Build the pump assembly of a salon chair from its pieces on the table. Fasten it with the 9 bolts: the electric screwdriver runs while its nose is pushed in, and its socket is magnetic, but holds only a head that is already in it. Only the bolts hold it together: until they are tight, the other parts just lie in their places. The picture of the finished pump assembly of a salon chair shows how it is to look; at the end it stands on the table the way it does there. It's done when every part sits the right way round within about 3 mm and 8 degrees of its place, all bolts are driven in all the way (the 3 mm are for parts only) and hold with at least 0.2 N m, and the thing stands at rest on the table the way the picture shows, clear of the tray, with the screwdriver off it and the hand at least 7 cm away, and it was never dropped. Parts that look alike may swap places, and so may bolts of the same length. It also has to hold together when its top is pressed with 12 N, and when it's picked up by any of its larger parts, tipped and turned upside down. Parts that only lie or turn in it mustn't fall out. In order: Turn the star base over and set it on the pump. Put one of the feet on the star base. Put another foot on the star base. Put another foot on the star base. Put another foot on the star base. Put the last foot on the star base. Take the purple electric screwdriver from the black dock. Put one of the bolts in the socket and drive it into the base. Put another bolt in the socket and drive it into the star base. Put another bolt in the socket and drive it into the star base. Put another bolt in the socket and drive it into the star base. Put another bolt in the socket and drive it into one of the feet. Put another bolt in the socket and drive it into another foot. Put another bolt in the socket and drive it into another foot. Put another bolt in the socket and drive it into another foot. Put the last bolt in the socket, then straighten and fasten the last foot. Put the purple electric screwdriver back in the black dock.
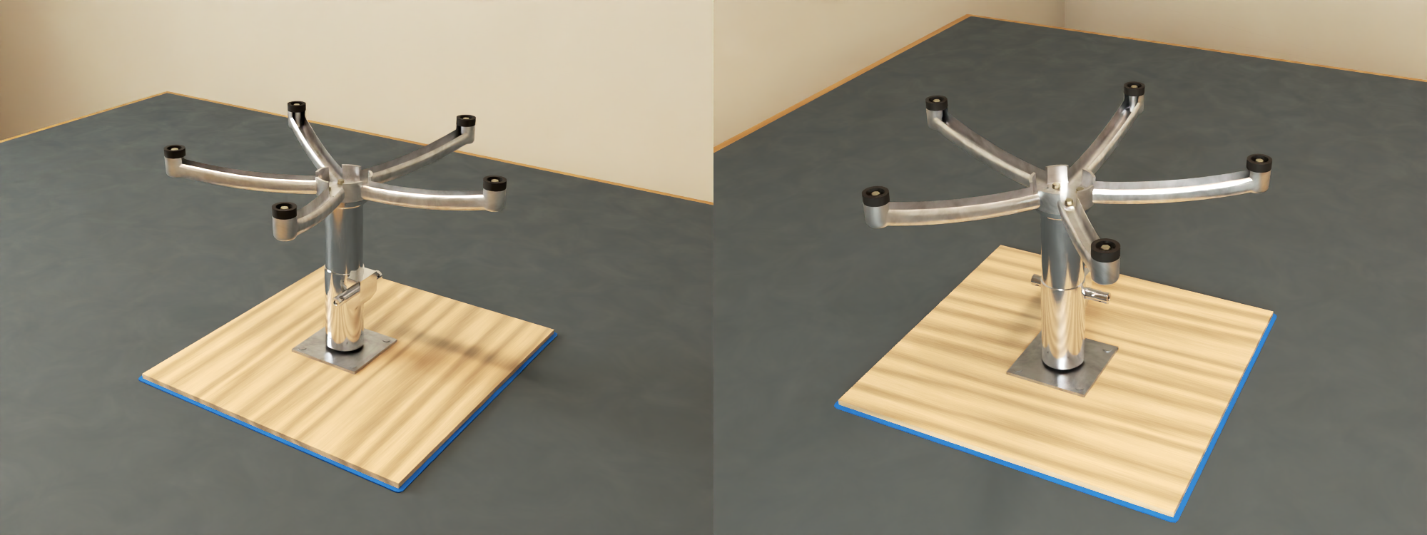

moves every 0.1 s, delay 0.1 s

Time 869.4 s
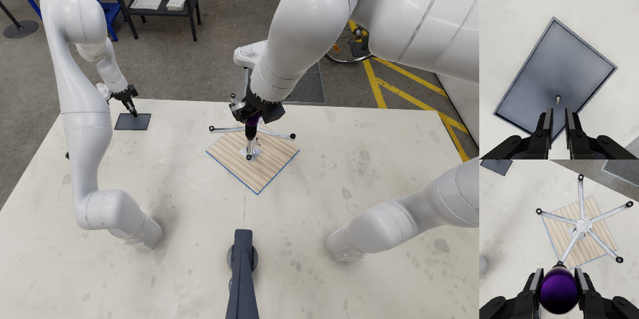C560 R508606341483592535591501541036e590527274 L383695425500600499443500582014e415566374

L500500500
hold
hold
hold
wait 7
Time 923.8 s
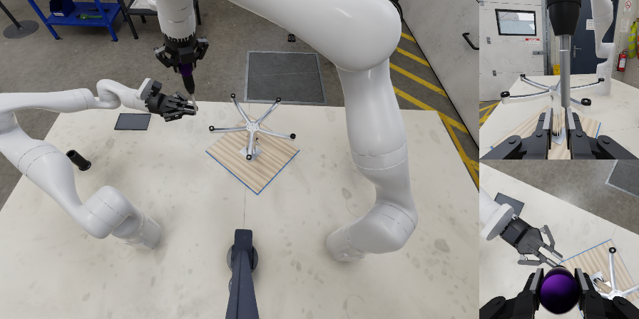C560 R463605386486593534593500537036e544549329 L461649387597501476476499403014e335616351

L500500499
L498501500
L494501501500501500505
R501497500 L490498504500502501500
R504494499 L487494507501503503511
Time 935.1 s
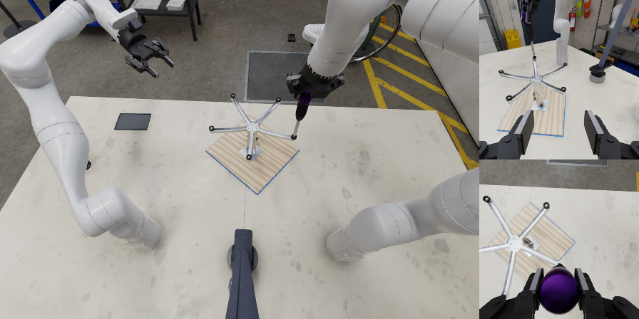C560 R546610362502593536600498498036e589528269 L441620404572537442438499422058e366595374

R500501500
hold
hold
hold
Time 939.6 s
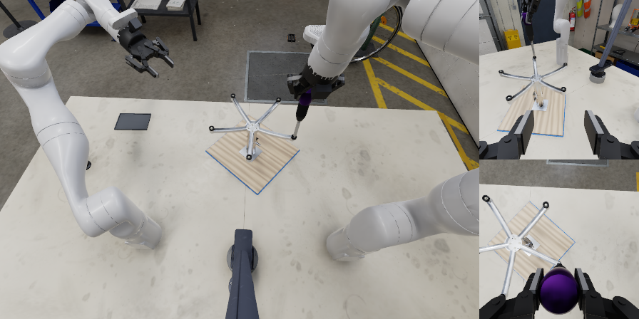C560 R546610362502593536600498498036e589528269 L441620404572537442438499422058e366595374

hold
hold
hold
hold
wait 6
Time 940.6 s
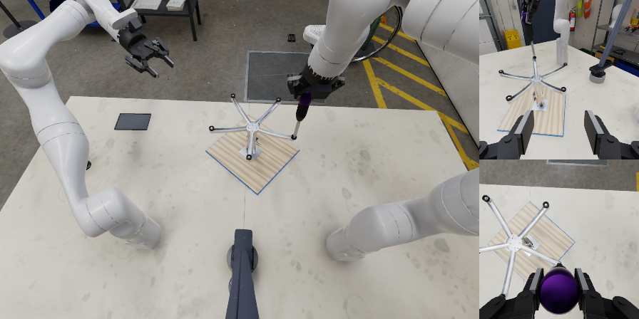C560 R546610362502593536600498498036e589528269 L441620404572537442438499422058e366595374

hold
R500501500
hold
hold
hold
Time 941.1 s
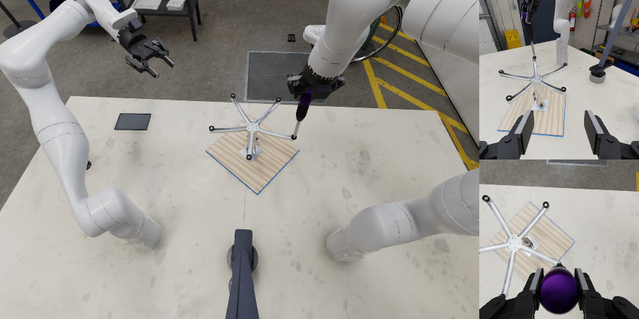C560 R546610362502593537600498498036e589528269 L441620404572537442438499422058e366595374

hold
hold
hold
hold
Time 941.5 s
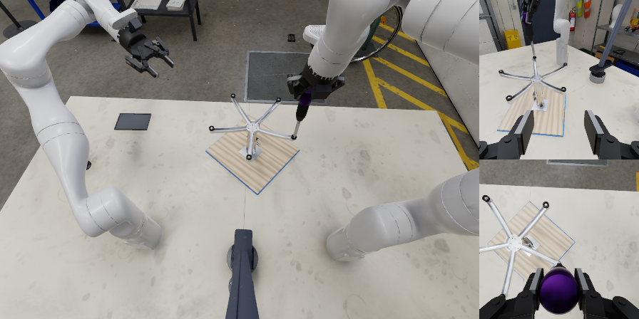C560 R546610362502593537600498498036e589528269 L441620404572537442438499422058e366595374

hold
hold
hold
hold
hold
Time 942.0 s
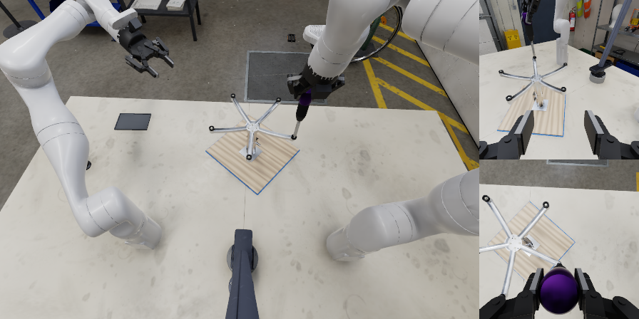C560 R546610362502593537600498498036e589528269 L441620404572537442438499422058e366595374

hold
R501500499
R502497497
R502495497
R500495501
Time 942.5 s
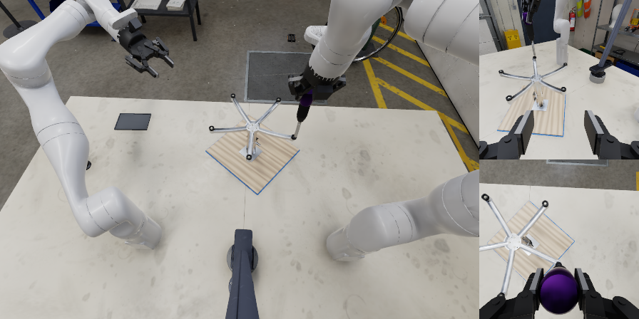C560 R546610361502593536600498498036e589528268 L441620404572537442438499422058e366595374

R498497503
hold
R499500500
hold
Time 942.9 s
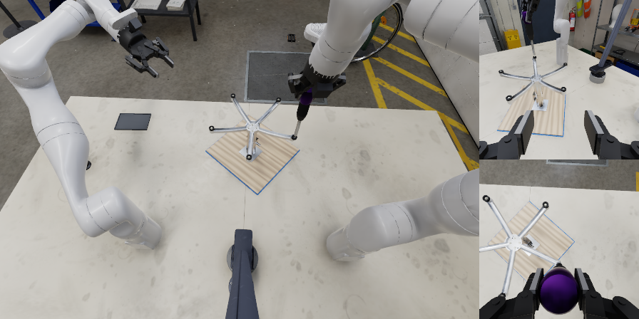C560 R546609362502593536600498498036e589528268 L441620404572537442438499422058e366595374

R500500500
hold
R500500500
R500501500
R500502500
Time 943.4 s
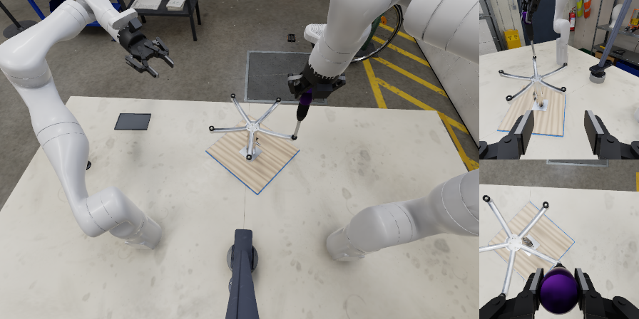C560 R546610362502593536600498498036e589528268 L441620404572537442438499422058e366595374

hold
R500501499
hold
hold
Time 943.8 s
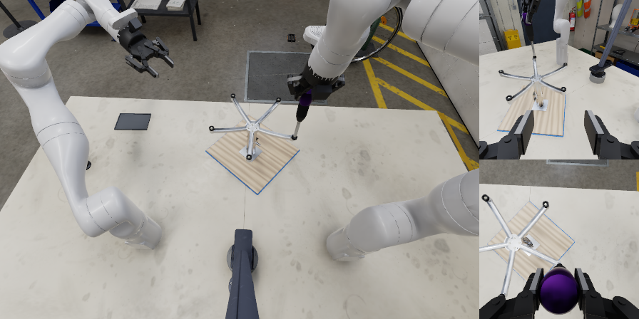C560 R546611362502593536600498498036e589528268 L441620404572537442438499422058e366595374

hold
hold
hold
hold
hold
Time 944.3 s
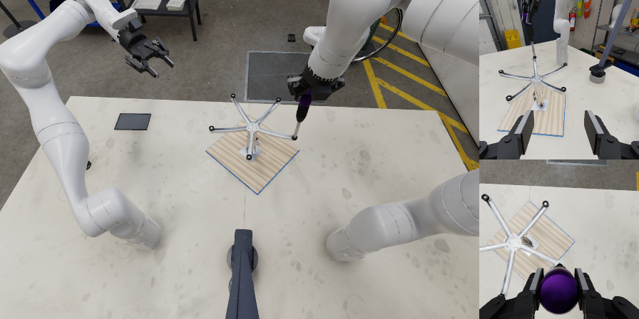C560 R546611362502593536600498498036e589528268 L441620404572537442438499422058e366595374

hold
hold
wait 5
R501499500
hold
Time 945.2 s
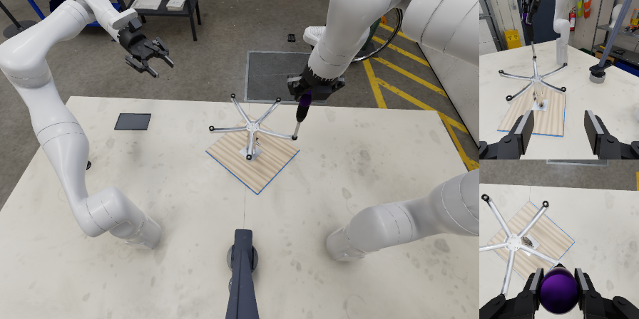C560 R546611362502593536600498498036e589528268 L441620404572537442438499422058e366595374

R501500500
hold
R500500500
R500501500
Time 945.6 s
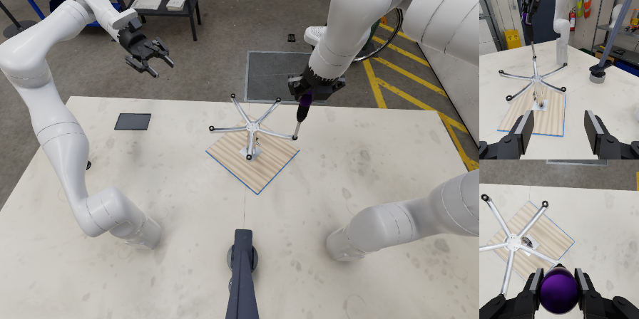C560 R546611362502593536600498498036e589528268 L441620404572537442438499422058e366595374

hold
R500502500
hold
hold
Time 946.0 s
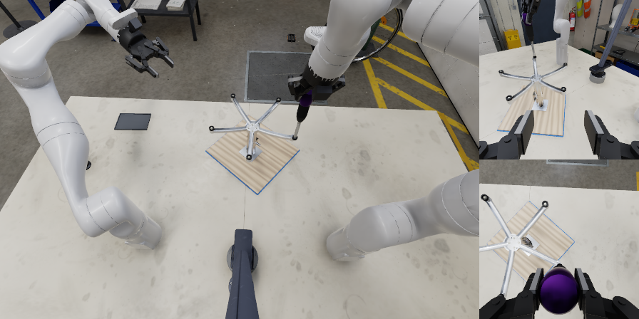C560 R546611362502593536600498498036e589528268 L441620404572537442438499422058e366595374

hold
hold
hold
hold
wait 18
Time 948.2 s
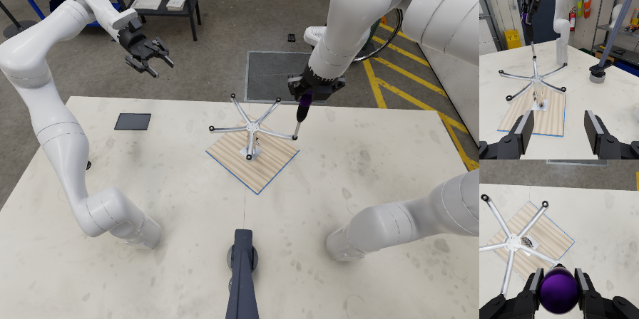C560 R546611362502593536600498498036e589528268 L441620404572537442438499422058e366595374

hold
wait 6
R501502499
hold
hold
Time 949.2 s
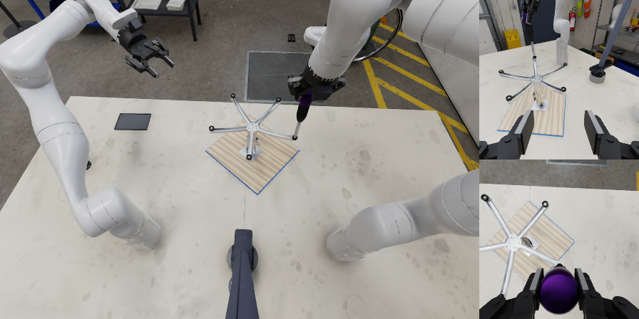C560 R546611362502593537600498498036e589528268 L441620404572537442438499422058e366595374

R501502499
R501502498
hold
hold
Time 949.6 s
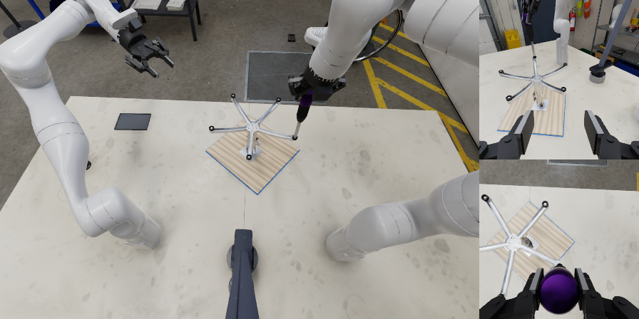C560 R546611361502593537600499498036e589528267 L441620404572537442438499422058e366595374

hold
hold
hold
hold
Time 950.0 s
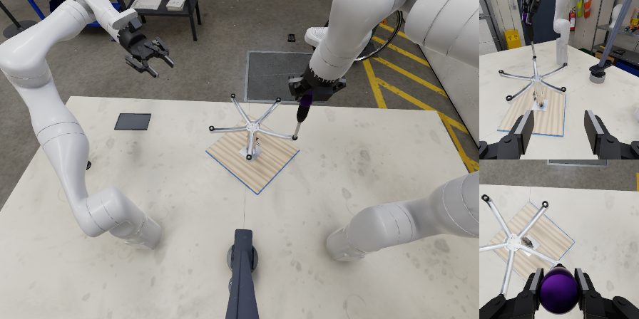C560 R546611361502593537600499498036e589528267 L441620404572537442438499422058e366595374

hold
hold
hold
hold
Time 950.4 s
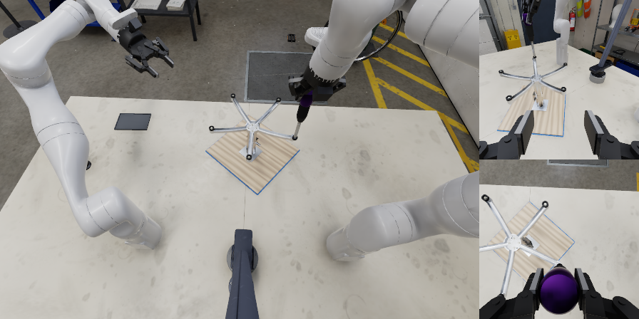C560 R546611361502593537600499498036e589528267 L441620404572537442438499422058e366595374

hold
hold
hold
hold
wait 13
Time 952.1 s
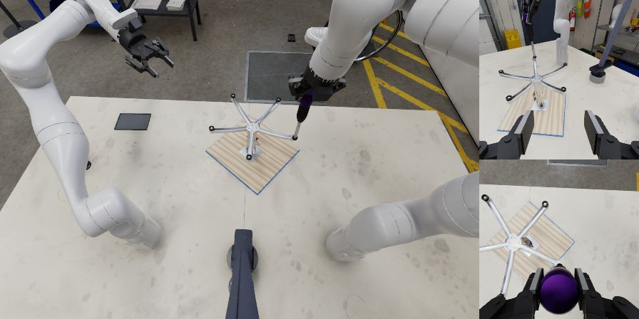C560 R547611361502593537600499498036e589528267 L441620404572537442438499422058e366595374

hold
hold
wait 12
R501501499
R501500498
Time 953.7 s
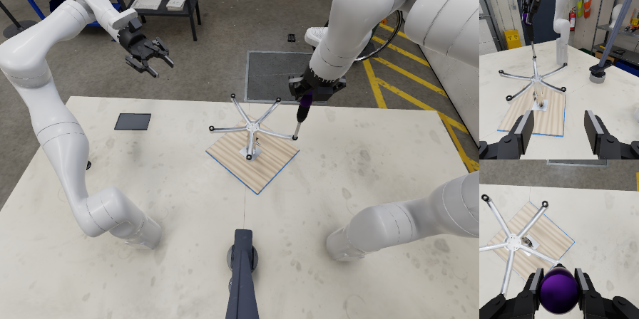C560 R547611361502593537600499498036e589528267 L441620404572537442438499422058e366595374

R502499498
R501497500
hold
hold
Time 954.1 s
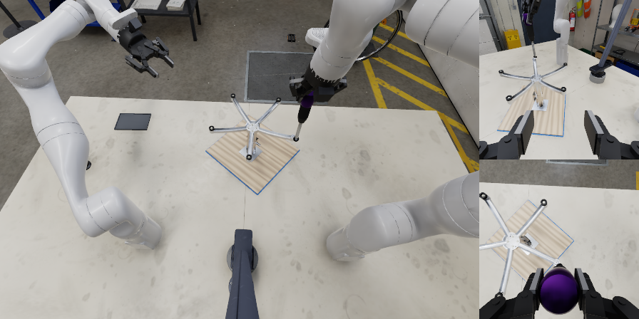C560 R547611361502593536600498498036e589528267 L441620404572537442438499422058e366595374

hold
hold
hold
hold
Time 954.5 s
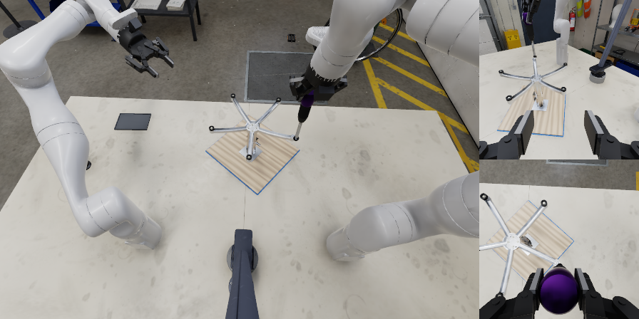C560 R547611361502593536600498498036e589528267 L441620404572537442438499422058e366595374

hold
hold
hold
hold
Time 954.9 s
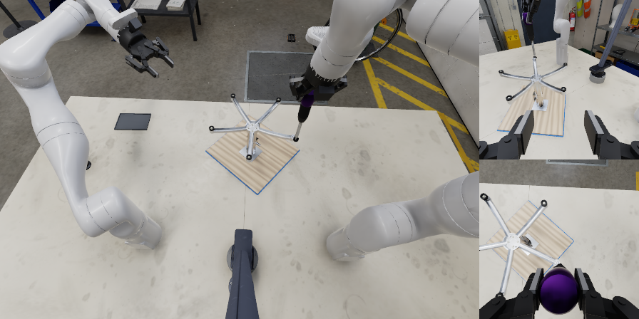C560 R547611361502593536600498498036e589528267 L441620404572537442438499422058e366595374

hold
hold
hold
hold
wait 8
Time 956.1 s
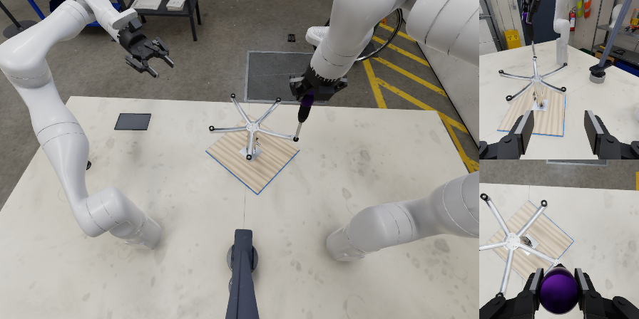C560 R547611361502593536600498498036e589528267 L441620404572537442438499422058e366595374

hold
hold
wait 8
R498499501
R496500504
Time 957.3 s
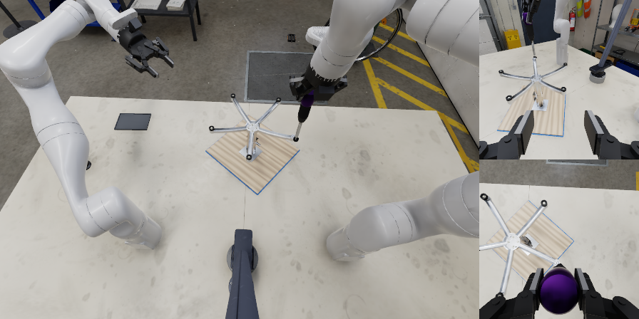C560 R547611361502593536600498498036e589528267 L441620404572537442438499422058e366595374

R496501504
hold
R499502501
hold
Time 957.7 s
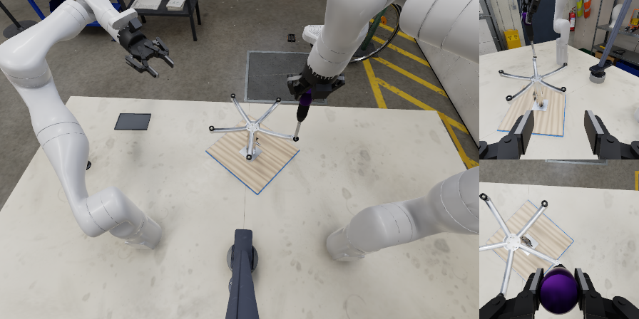C560 R546611362503593535600497498036e589528270 L441620404572537442438499422058e366595374

hold
R499503501
hold
R499503501
R499503501
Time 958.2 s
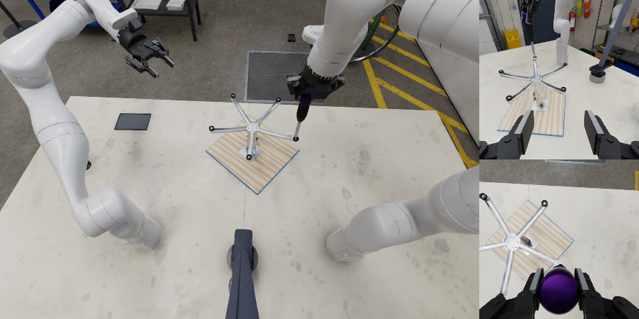C560 R546611362504594535600497498036e589528270 L441620404572537442438499422058e366595374

hold
hold
hold
hold
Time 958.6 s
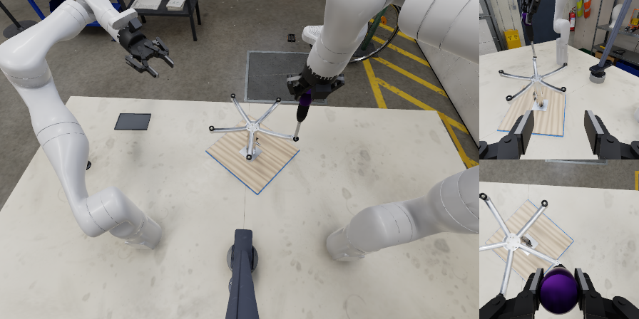C560 R546611362504594535600497498036e589528270 L441620404572537442438499422058e366595374

hold
hold
hold
hold
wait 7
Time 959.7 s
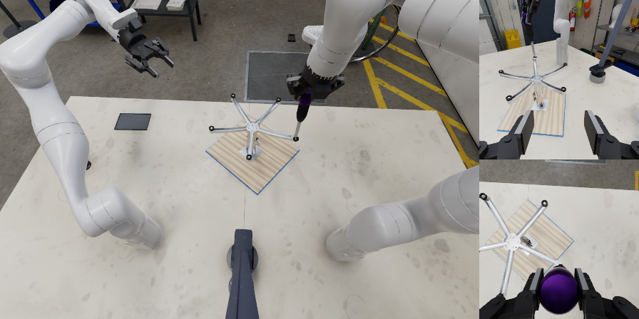C560 R546611362504594535600497498036e589528270 L441620404572537442438499422058e366595374

hold
hold
hold
hold
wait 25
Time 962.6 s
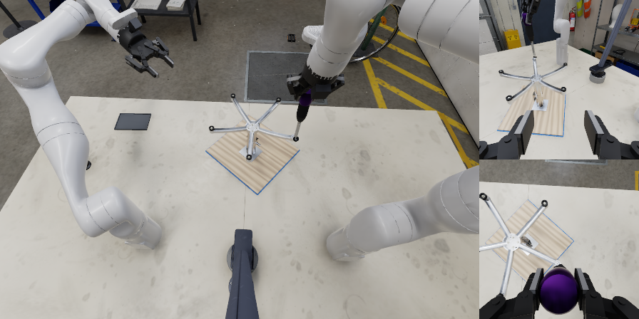C560 R546611362504594535600497498036e589528270 L441620404572537442438499422058e366595374

hold
hold
hold
hold
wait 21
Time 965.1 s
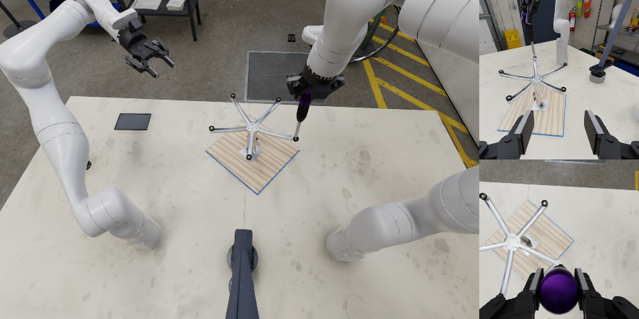C560 R546611362504594535600497498036e589528270 L441620404572537442438499422058e366595374

hold
hold
hold
hold
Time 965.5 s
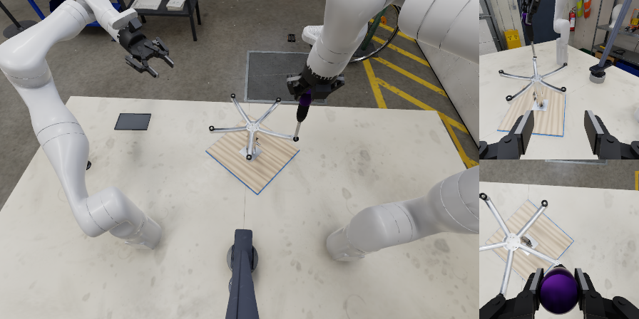C560 R546611362504594535600497498036e589528270 L441620404572537442438499422058e366595374

hold
hold
hold
hold
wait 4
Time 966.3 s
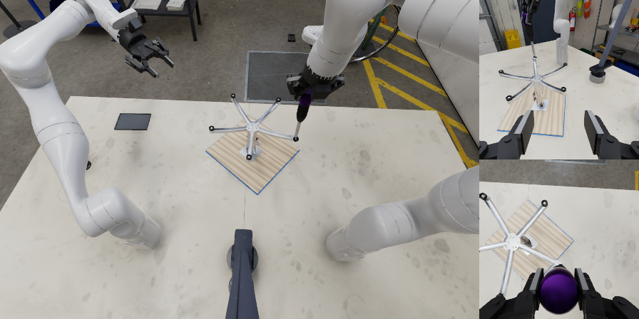C560 R546611362504594535600497498036e589528270 L441620404572537442438499422058e366595374

hold
hold
hold
hold
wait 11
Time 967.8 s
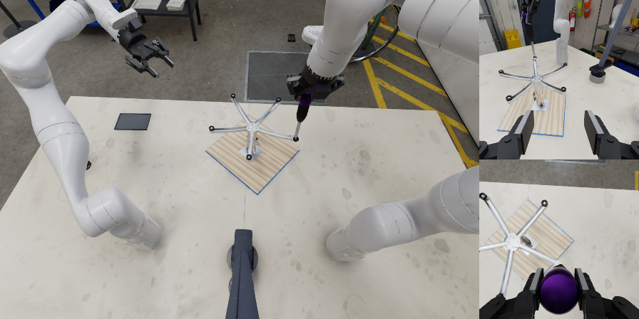C560 R546611362504594535600497498036e589528270 L441620404572537442438499422058e366595374

hold
hold
hold
hold
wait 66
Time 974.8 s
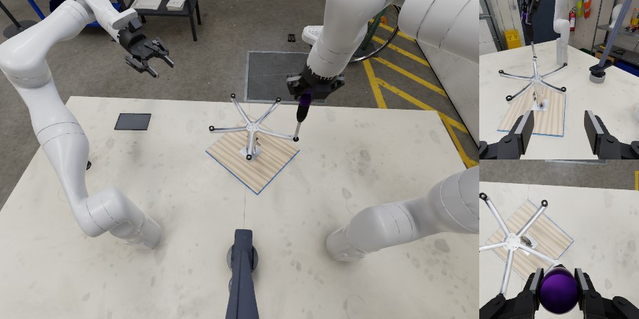C560 R546611362504594535600497498036e589528270 L441620404572537442438499422058e366595374

hold
hold
hold
hold
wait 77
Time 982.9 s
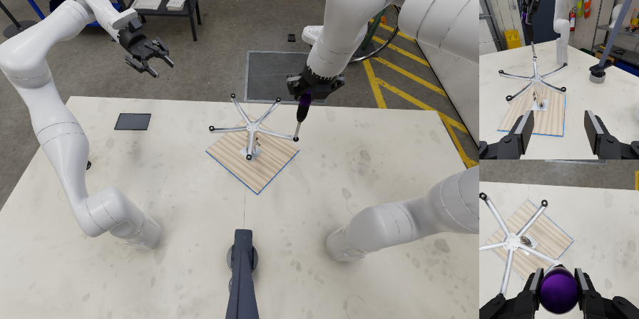C560 R546611362504594535600497498036e589528270 L441620404572537442438499422058e366595374

hold
hold
hold
hold
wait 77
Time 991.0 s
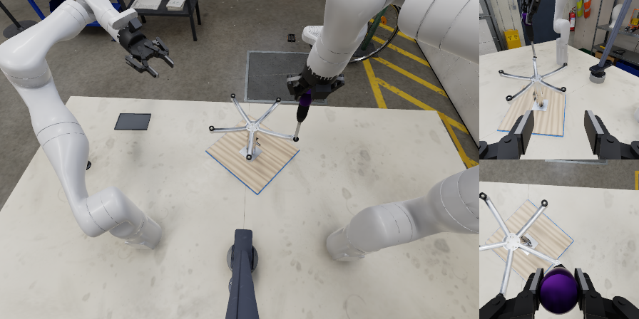C560 R546611362504594535600497498036e589528270 L441620404572537442438499422058e366595374

hold
hold
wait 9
L503501499
L509502497
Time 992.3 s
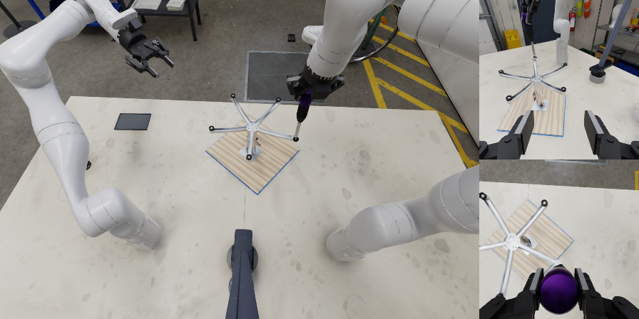C560 R546611362504594535600497498036e589528270 L441620404572537442438499422058e366595374

L517504494
L526505492
L535507489500500500503
L542509487
